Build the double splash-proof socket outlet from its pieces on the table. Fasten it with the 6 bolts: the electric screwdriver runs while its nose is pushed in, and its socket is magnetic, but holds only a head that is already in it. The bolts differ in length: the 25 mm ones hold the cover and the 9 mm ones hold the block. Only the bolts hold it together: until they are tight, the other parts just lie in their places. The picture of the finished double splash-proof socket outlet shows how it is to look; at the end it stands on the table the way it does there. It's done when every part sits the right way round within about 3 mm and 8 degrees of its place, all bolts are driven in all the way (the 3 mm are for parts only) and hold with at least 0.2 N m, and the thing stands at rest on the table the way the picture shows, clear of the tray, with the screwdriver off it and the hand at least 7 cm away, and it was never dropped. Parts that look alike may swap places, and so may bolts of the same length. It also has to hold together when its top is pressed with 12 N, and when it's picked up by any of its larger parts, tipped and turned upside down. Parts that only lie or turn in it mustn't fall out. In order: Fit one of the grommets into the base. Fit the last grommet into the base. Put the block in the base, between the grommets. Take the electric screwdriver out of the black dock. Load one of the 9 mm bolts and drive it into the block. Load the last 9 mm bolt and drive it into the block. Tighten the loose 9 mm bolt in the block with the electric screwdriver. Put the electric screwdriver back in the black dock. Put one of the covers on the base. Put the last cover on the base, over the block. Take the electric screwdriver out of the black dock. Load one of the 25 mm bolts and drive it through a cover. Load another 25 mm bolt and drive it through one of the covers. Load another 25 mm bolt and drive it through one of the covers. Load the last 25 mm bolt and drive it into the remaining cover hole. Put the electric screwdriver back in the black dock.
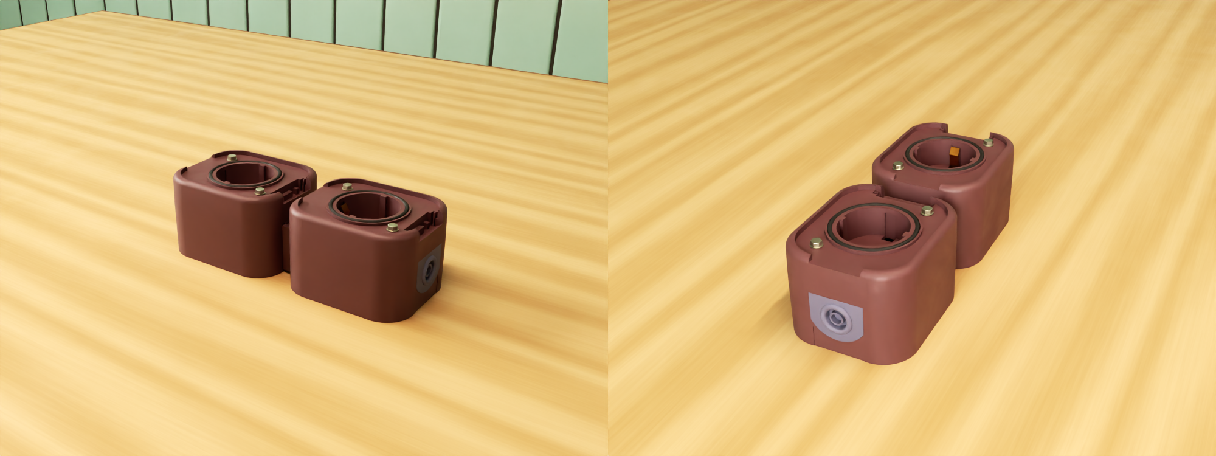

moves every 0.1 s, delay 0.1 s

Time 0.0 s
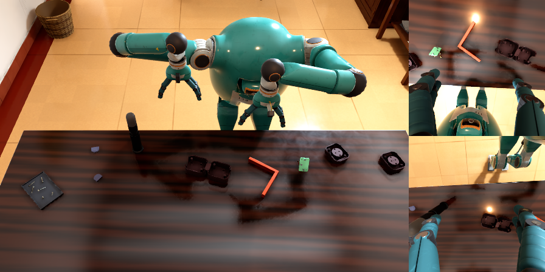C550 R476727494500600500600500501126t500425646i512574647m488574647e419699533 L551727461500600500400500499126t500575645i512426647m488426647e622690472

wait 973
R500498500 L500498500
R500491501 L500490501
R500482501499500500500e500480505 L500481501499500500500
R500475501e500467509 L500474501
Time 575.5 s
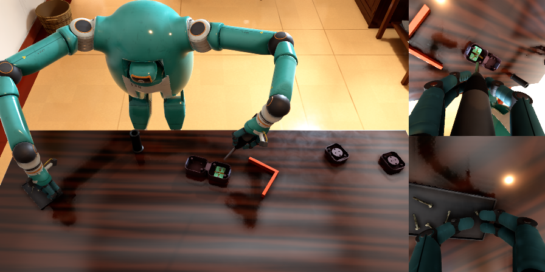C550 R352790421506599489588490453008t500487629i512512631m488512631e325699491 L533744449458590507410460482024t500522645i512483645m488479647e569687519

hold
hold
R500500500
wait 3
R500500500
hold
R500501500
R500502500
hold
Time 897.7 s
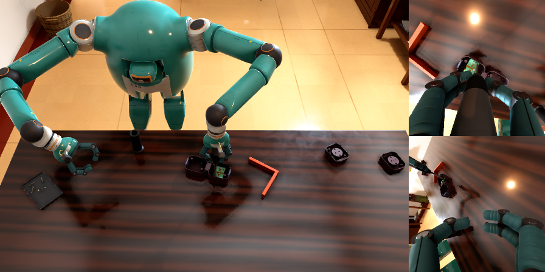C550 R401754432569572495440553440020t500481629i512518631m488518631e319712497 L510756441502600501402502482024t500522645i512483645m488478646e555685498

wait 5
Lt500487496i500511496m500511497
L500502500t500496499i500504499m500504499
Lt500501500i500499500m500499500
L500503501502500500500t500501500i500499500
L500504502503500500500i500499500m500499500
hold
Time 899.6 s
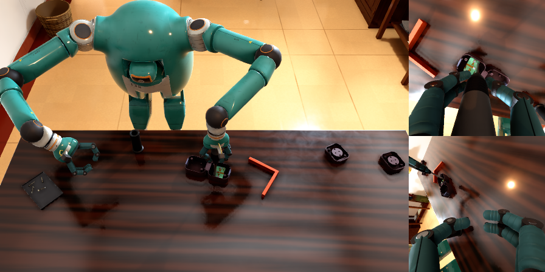C550 R401754432569572495440553440020t500481629i512518631m488518631e319712497 L510757442502600504402502482026t500523645i512482646m488478646e554686498

Lt500481493i500514495m500515495
hold
L500502500
L500504500
L500507500
L500510500
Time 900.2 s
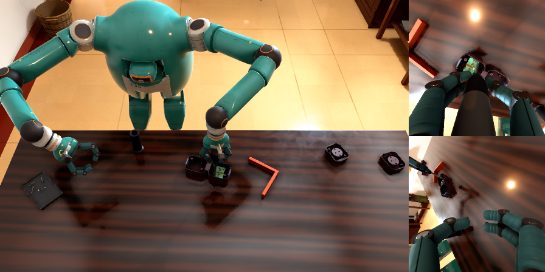C550 R401754432569572495440553440020t500481629i512518631m488518631e319712497 L510758442501600504402502482024t500522645i512483646m488479646e554686498

L500511500
L501513500
L501516500
L501517500
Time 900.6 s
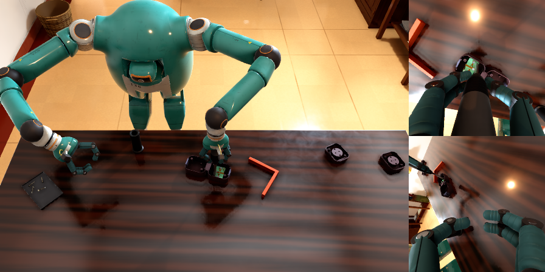C550 R401754433569572495441553440020t500481629i512518631m488518631e319712497 L510758442502600504402502482024t500521645i512483646m488478646e554686497

L502518501
L502519501
hold
L502519501
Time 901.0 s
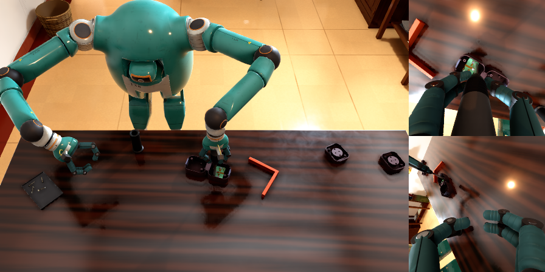C550 R401754433569572495441553440020t500481629i512518631m488518631e319712497 L510759442502600504402502482023t500521645i512483646m488478646e554687497

hold
L503519501
hold
hold
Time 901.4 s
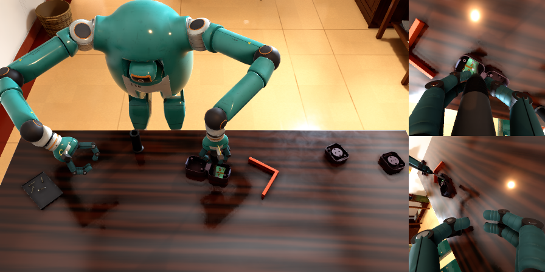C550 R401754433569572495441553440020t500481629i512518631m488518631e319712497 L510759442502600504402502482023t500521645i512483646m488478646e554687497

L502520501
hold
hold
hold
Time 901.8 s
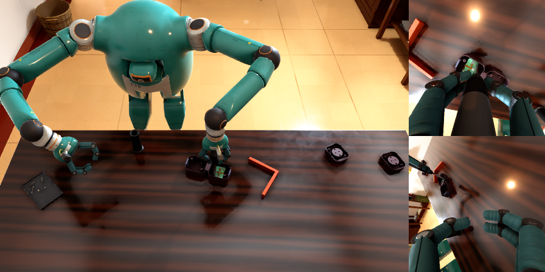C550 R401754433569572495441553440020t500481629i512518631m488518631e319712497 L510759442502600504402502482023t500521645i512483646m488478646e554687497

hold
hold
hold
L503520501
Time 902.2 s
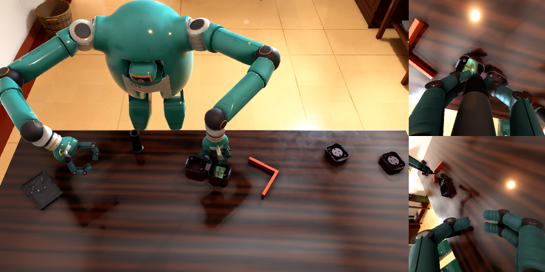C550 R401754433569572495441553440020t500481629i512518631m488518631e319712497 L510759442502600504402502482023t500521645i512483646m488478646e554687497

hold
hold
hold
L502520502
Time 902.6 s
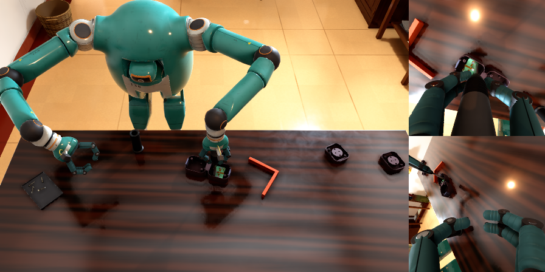C550 R401754433569572495441553440020t500481629i512518631m488518631e319712497 L510759442502600504402502482023t500521645i512483646m488478646e554687497

hold
hold
hold
L503521501
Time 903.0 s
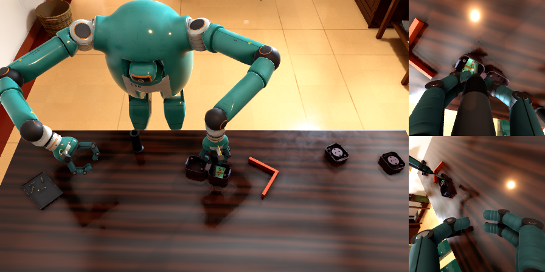C550 R401754433569572495441553440020t500481629i512518631m488518631e319712497 L510759442502600503402502482023t500520645i512483646m488478646e554687497

L503521501501500500500
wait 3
L502520502
hold
hold
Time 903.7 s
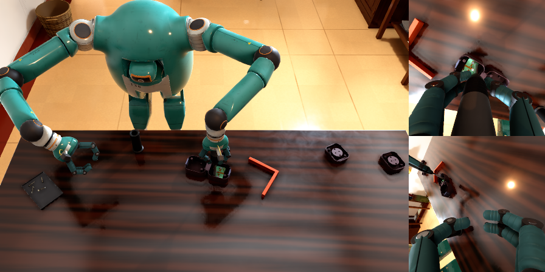C550 R401754433569572495441553440020t500481629i512518631m488518631e319712497 L510759441501600504402502482023t500520645i512483646m488478646e554687497

L503521502
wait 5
Le508566503
hold
L505520502
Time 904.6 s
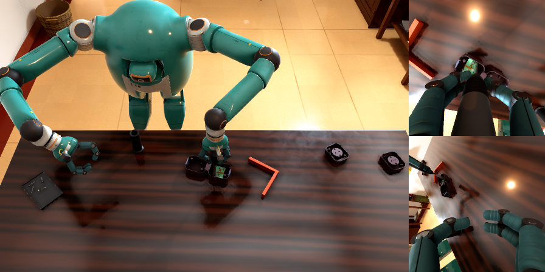C550 R401754433569572495441553440020t500481629i512518631m488518631e319712497 L509759441502600504401503483023t500520645i512482646m488477646e554691497

L505516502
L503512501
L502509501
L502507501
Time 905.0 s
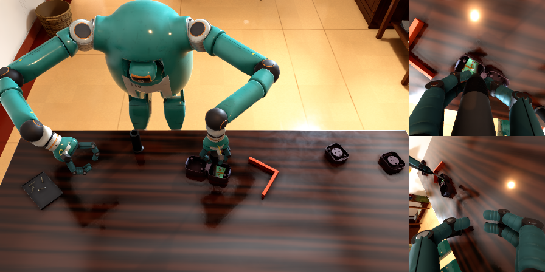C550 R401754432569572495440553440020t500481629i512518631m488518631e319712497 L510759442501600504402502482023t500520645i512483646m488478646e556702497

L501507501
L501507501i500513495
hold
hold
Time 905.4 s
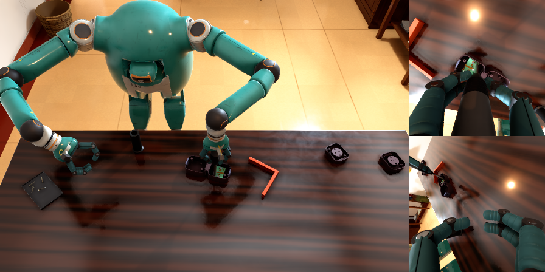C550 R401754432569572495440553440020t500481629i512518631m488518631e319712497 L510759442501600504402502482023t500521645i512483646m488478646e556702498

hold
hold
hold
hold
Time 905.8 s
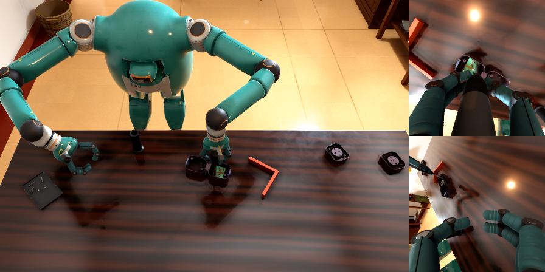C550 R401754432569572495440553440020t500481629i512518631m488518631e319712497 L510759442501600504402502482023t500521645i512483646m488478646e556702498

hold
hold
hold
hold
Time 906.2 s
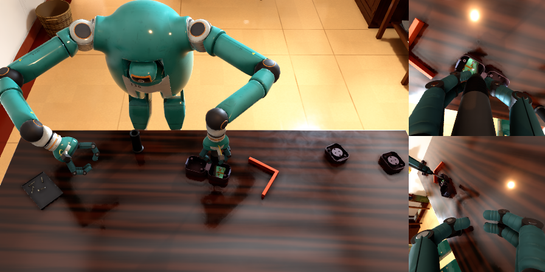C550 R401754432569572495440553440020t500481629i512518631m488518631e319712497 L510759442501600504402502482023t500521645i512483646m488478646e556702498

L501506501
L501502501
L502498501501500500500
L506499501501500504500
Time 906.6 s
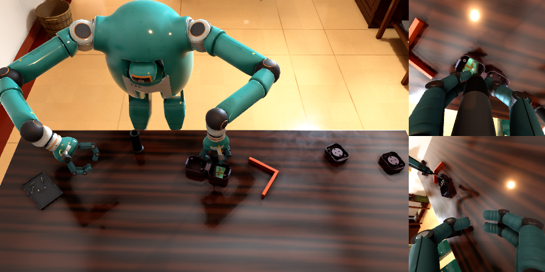C550 R401754432569572495440553440020t500481629i512518631m488518631e319712497 L510759442501600504402502482023t500521645i512483646m488478646e556701498

L511501500501500508500
L516503499502500512500
L519504499502500515500
L520505499502500517500
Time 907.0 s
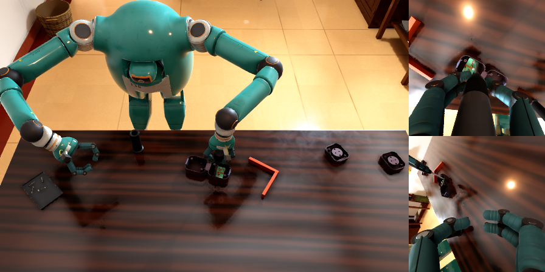C550 R401754432569572495440553440020t500481629i512518631m488518631e319712497 L514758441489599505402490482023t500521645i512483646m488478646e560701502

L519507499502500517500
L518507499502500515500
L515506499501500512500
L510504500501500508500
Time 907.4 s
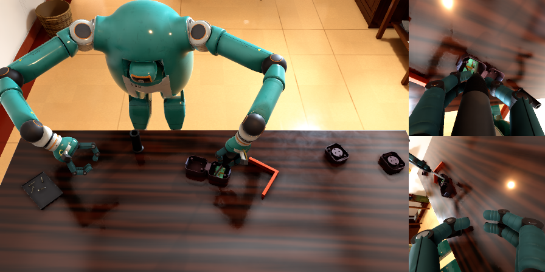C550 R401754432569572495440553440020t500481629i512518631m488518631e319712497 L521760441465593507408467481023t500521645i512483646m488478646e564704508

L505501501
L502497501501501500500
L501494501
L500495500500500500500t500482492
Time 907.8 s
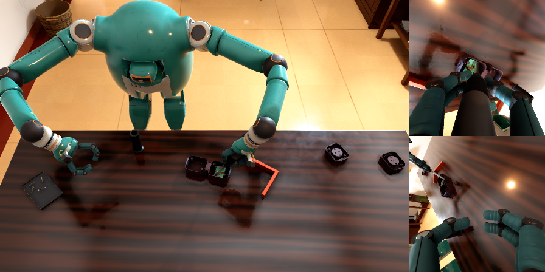C550 R401754432569572495440553440020t500481629i512518631m488518631e319712497 L524760441458590508410460481024t500521645i512483646m488478646e565705509

hold
hold
hold
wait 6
L500499500
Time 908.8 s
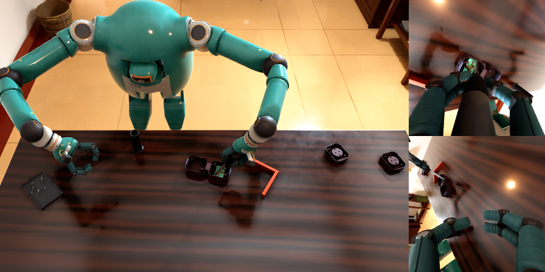C550 R401754432569572495440553440020t500481629i512518631m488518631e319712497 L524759441458590508410460481023t500521645i512483646m488478646e565704509

hold
hold
hold
hold
hold
hold
hold
hold
hold
hold
hold
hold
hold
hold
hold
hold
hold
hold
hold
hold
hold
hold
hold
hold
hold
hold
Lt500482493
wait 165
L500498500
L500495500
L500491500
L500486500
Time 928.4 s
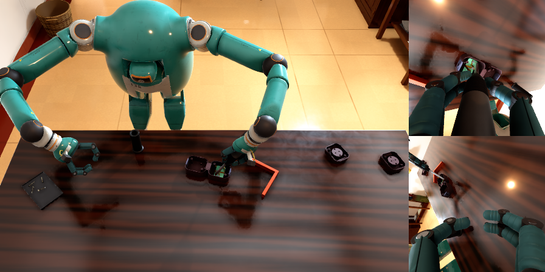C550 R401754432569572495440553440020t500481629i512518631m488518631e319712497 L524758441458590508410460481024t500521645i512483646m488478646e565704509

L500483500500500499500
L499481501500500498500
L498482503500500495500
L496489508500500490500
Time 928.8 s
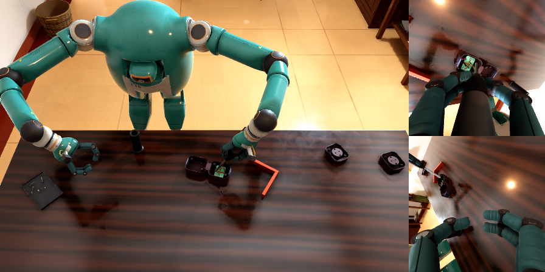C550 R401754432569572495440553440020t500481629i512518631m488518631e319712497 L523751441460591508410462481024t500521645i512483646m488478646e565701509

L494497511499500485500
L493500513499500483500
L494499512500500484500
L494500512500500485500
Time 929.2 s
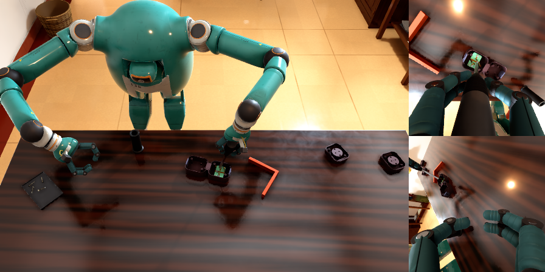C550 R401754432569572495440553440020t500481629i512518631m488518631e319712497 L521750446481598507403482481024t500521645i512483646m488478646e565698510

L494501510500500486500
L496500507500500490500
L498499504500500494500
L499499502
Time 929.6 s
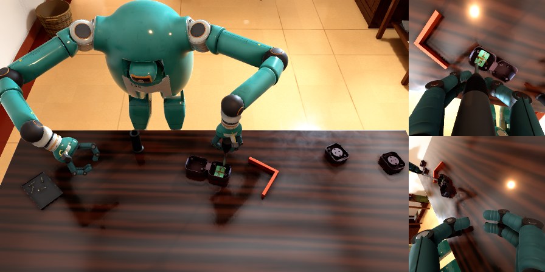C550 R401754432569572495440553440020t500481629i512518631m488518631e319712497 L520750450499600506402500481024t500521645i512483646m488478646e563696507

hold
hold
hold
hold
hold
hold
hold
hold
hold
hold
hold
hold
hold
hold
hold
hold
hold
hold
hold
hold
hold
Lm500516494
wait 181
Li500512496
hold
hold
Li500513495
hold
hold
hold
hold
hold
hold
hold
hold
hold
hold
hold
hold
hold
hold
hold
hold
hold
hold
hold
hold
hold
hold
hold
hold
hold
hold
hold
hold
Lt500483493
hold
hold
hold
hold
hold
hold
hold
hold
hold
hold
hold
hold
hold
hold
hold
hold
hold
hold
hold
hold
hold
hold
hold
hold
hold
hold
hold
hold
hold
hold
hold
hold
hold
hold
hold
hold
hold
hold
hold
hold
hold
hold
hold
hold
hold
hold
hold
hold
hold
hold
hold
hold
hold
hold
hold
hold
hold
hold
hold
hold
hold
hold
L500500500
L500503500
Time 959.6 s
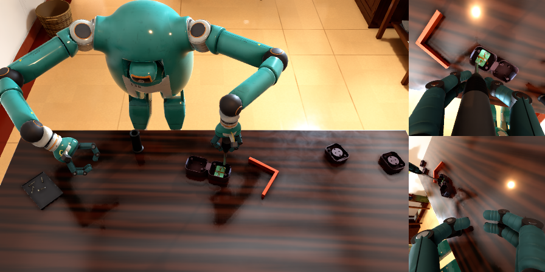C550 R401754432569572495440553440020t500481629i512518631m488518631e319712497 L520750450499600506402501481024t500521645i512483646m488478646e563696507

L500507500
L500510500
L500509500
L499506500
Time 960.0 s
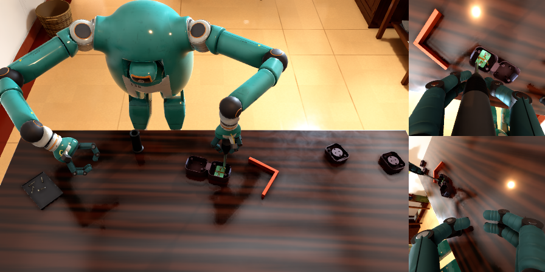C550 R401754432569572495440553440020t500481629i512518631m488518631e319712497 L520754450500600506402501481024t500521645i512483646m488478646e563698507

L499504500
L500503500
hold
L500500500
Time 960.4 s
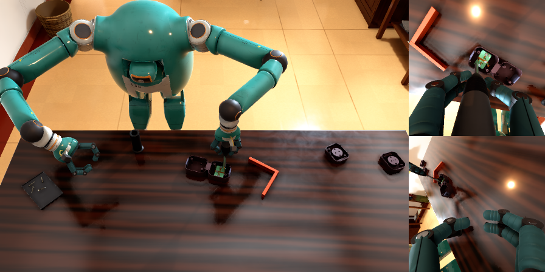C550 R401754432569572495440553440020t500481629i512518631m488518631e319712497 L520756450499600506402501481024t500521645i512483646m488478646e563699507

hold
hold
hold
L500499500
hold
hold
hold
hold
hold
hold
hold
hold
hold
hold
Li500514494
hold
hold
Li500513495
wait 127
L500498501
L500497501
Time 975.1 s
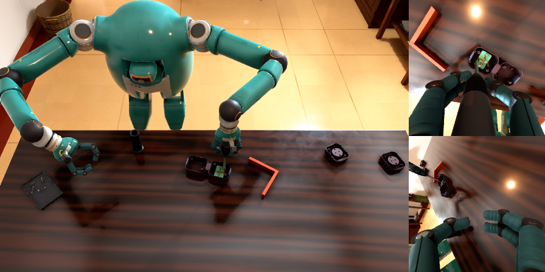C550 R401754432569572495440553440020t500481629i512518631m488518631e319712497 L520757450499600506402501481024t500521645i512483646m488478646e563699507

hold
L500500500
L500501500
L500501500
